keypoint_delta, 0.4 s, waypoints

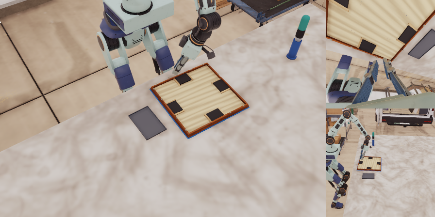R 48 985 1018, -39 92 10, -26 -1 -97, 19. Base. Camera 1099, -1 78 63, 100 1 0

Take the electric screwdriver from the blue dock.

R575461538497508469536508455 B500500500
